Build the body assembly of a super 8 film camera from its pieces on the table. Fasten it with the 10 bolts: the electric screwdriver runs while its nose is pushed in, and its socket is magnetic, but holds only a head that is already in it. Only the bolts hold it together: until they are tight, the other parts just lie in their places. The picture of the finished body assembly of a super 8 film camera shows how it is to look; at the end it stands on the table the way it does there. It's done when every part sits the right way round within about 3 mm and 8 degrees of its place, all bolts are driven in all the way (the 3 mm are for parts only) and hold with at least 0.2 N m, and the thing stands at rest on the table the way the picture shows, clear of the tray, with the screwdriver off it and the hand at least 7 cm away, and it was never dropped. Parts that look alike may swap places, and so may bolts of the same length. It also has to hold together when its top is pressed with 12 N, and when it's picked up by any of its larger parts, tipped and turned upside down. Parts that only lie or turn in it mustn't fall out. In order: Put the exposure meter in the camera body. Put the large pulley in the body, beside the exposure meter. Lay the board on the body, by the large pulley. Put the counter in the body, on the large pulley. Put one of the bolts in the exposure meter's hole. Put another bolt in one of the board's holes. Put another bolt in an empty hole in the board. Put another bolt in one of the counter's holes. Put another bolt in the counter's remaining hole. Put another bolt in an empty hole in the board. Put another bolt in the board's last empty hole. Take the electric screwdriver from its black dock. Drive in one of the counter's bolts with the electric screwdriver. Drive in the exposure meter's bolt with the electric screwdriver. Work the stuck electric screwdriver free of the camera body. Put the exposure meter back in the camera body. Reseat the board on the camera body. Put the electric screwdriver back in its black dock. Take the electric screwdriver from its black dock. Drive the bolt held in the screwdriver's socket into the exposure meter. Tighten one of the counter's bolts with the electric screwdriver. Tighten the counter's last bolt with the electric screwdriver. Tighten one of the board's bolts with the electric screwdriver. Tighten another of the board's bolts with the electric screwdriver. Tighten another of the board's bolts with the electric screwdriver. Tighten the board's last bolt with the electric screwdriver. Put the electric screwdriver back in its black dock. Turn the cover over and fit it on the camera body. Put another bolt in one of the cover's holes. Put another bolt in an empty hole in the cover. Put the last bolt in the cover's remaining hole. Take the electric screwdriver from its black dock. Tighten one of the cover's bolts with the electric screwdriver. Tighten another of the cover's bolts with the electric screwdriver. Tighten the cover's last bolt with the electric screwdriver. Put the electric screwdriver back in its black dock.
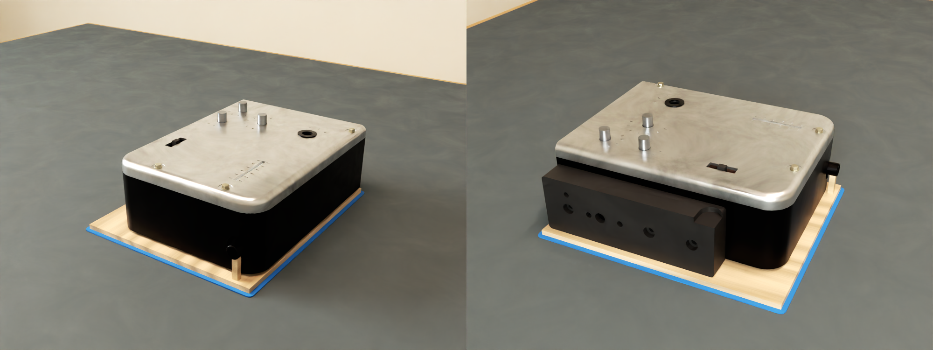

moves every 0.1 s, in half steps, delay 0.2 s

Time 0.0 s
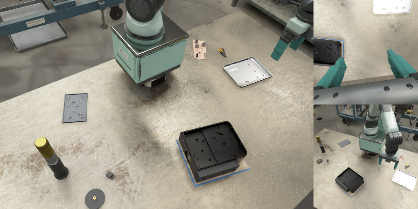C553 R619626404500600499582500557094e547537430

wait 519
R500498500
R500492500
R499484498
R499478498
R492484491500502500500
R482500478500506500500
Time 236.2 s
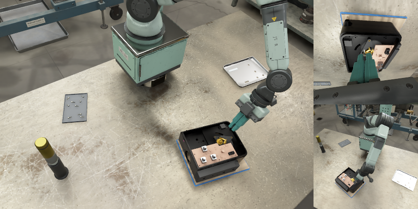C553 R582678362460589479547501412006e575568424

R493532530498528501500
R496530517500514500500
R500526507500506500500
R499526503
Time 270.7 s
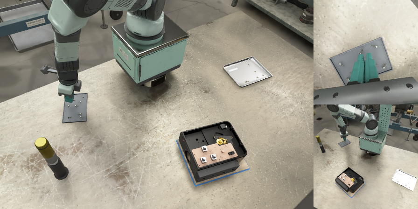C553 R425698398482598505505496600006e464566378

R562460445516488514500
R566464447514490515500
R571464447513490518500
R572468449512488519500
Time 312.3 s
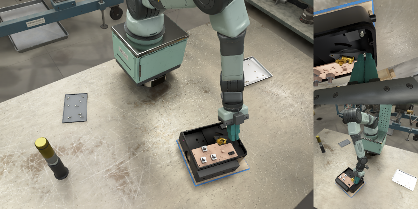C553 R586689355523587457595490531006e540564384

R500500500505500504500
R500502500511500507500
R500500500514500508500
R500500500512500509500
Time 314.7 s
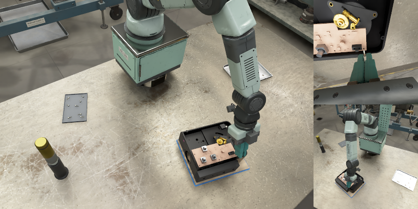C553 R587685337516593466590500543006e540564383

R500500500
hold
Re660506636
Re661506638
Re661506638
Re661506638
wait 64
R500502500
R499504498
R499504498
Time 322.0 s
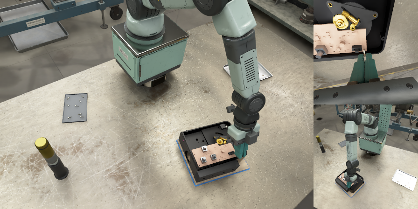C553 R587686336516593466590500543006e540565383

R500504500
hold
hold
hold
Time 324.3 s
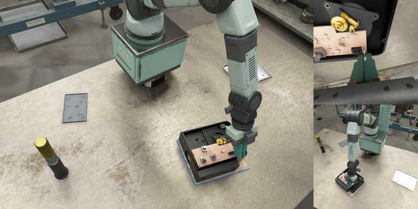C553 R587688336518591463590500543006e544565386

hold
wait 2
Re492500495
hold
hold
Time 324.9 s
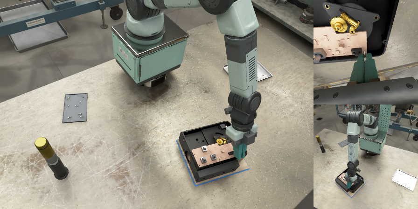C553 R587688336518591463590500543006e544565385

hold
hold
hold
hold
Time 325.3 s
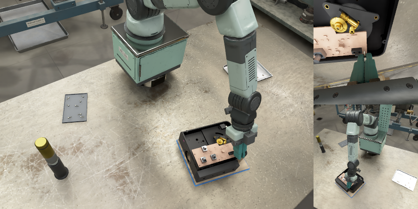C553 R587688336518591463590500543006e543565385

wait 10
R500500500500500500514
R500500500500500500504
hold
hold
hold
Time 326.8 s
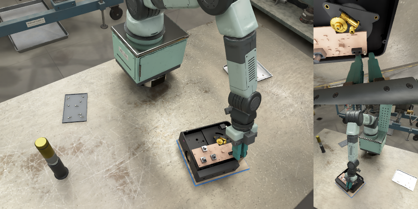C553 R587688336518591463590500543014e543565385

hold
hold
hold
hold
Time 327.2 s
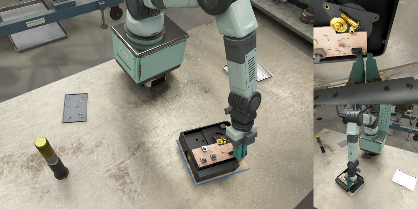C553 R587688336518591463590500543010e543565385

hold
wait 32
R500498500
R500494500
R500490500
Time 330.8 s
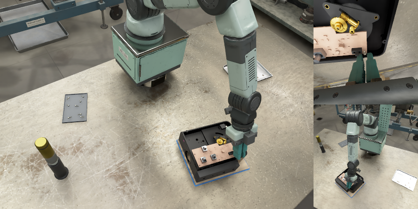C553 R587688336518591463590500543010e543565385

R497482502501500502500
R494474506504500502503
R481476519516504507500
R464482537528506511500
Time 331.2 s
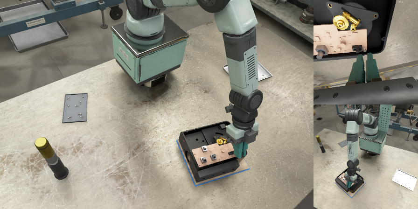C553 R587684337517592464590500543010e540563385

R450488552538508516500
R445492563545510519500
R456496553540508515500
R473502536528504511500
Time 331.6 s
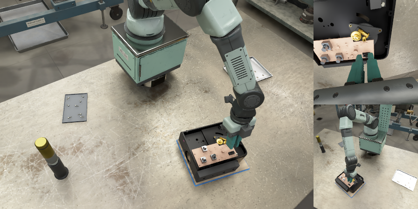C553 R578681345507598483593500538013e527562378

R486510518514502508500
R494514506
R498512501
R500508500
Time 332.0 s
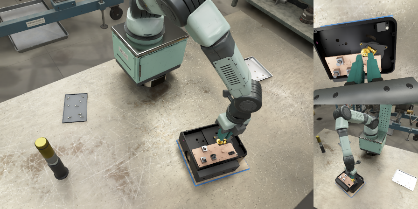C553 R573682352499600500594501535013e519566373

hold
hold
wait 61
R502502499502500499500
R501508497503502498500
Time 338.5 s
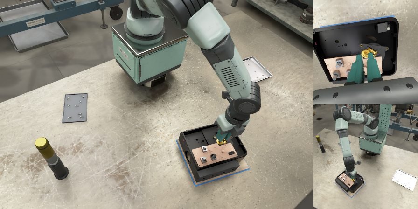C553 R573684352499600500594501535013e520567373

R499514498
R500518500502502499500
R500520500
R500516500
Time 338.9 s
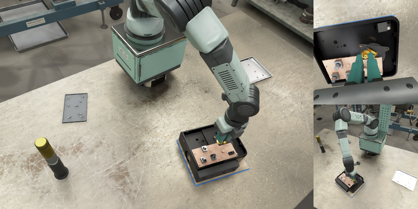C553 R573686352500600502594499534013e519569371

R500512500
R502506499
R500504500500500500487
hold
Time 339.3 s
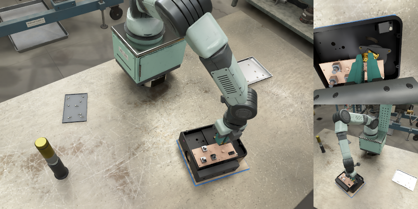C553 R573689352500600502594499533013e520571370

R500500500
hold
hold
hold
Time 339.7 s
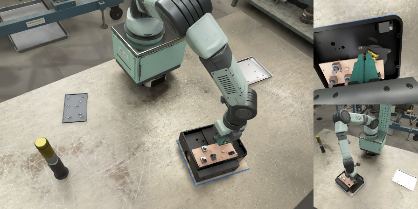C553 R573689352500600502594499533005e520572370

hold
hold
hold
Re457536473
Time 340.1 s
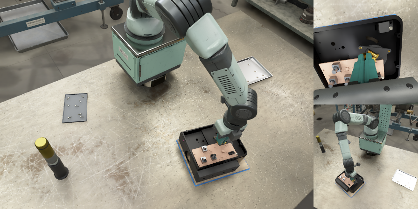C553 R573689352500600502594499533005e520572370

hold
hold
hold
hold
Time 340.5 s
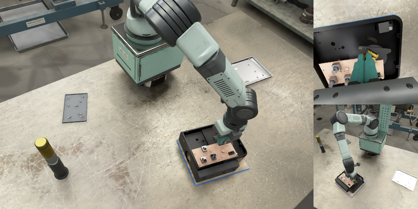C553 R573689352501600502594499534005e514576367

hold
hold
hold
hold
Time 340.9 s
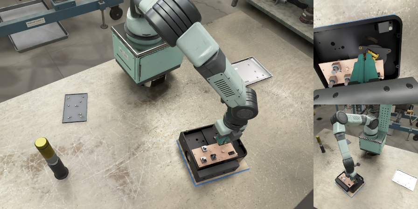C553 R573689352500600502594499533005e514576367

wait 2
R500502500500502500500
R500500500498502501500
R500500500498502501500
hold
R499500498497502499500
hold
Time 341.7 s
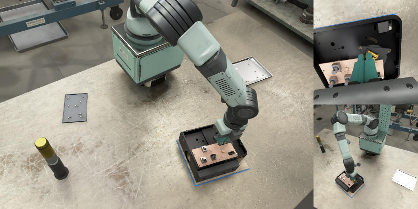C553 R573689352500600501595499532005e515575367

R498498501498502501500
hold
hold
hold
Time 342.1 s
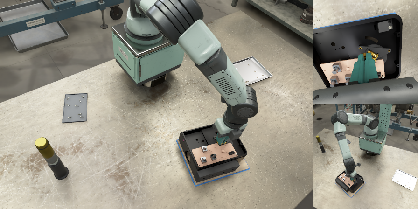C553 R573689352500600500595500531005e515575368

hold
Re486512492
hold
hold
hold
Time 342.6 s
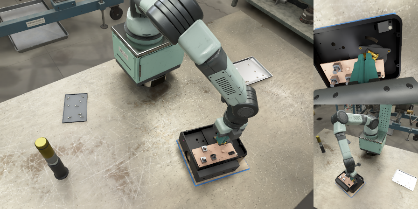C553 R573689352500600500595500531005e514575367

hold
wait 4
R500500500500500500514
R500500500500500500508
hold
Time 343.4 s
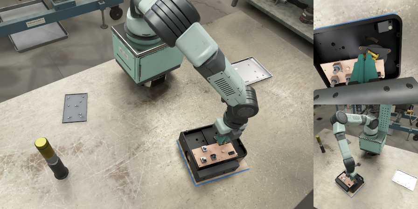C553 R573689352500600500595500531005e514576367

hold
hold
hold
hold
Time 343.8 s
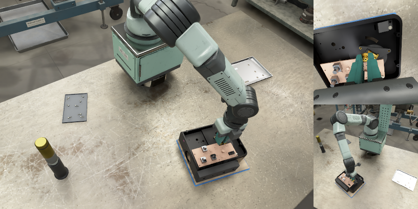C553 R573689352500600500595500531013e514576367

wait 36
R500496500
R500490500
R499484498
R494480499500502500497
R477484498500508500507
R456492494502516499500
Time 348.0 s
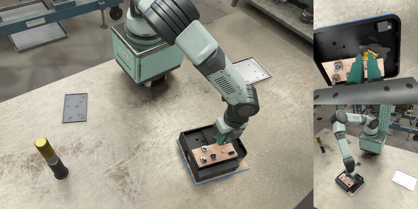C553 R573687351500600500595500531013e513575367

R431496491502524499500
R415496492502528499500
R401496493502532499500
R396498496502536499500
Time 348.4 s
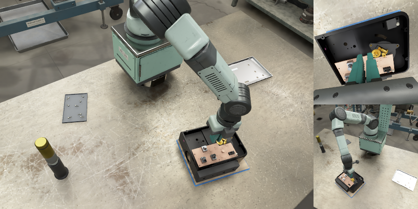C553 R564685350500600500598500521010e506571368

R396498499502536499500
R395498502502536499500
R395500506503538498500
R396500510503538498500e441474530
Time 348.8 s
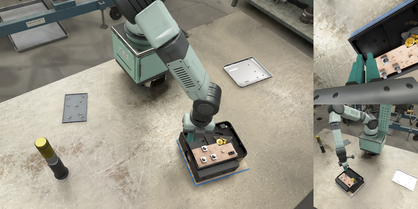C553 R542684349502600501600498495010e492564372

R397500512502538499500
R396500515502538499500
R396502518503540498500
R396504522502540496500
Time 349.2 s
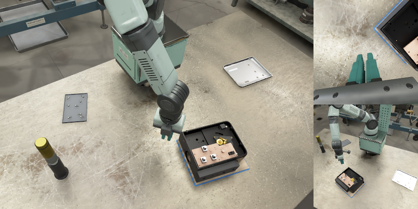C553 R519684351504600502594497467010e479559378

R400504524502540496500
R400506529503540498500
R403506530502540496500
R402506532502542496500
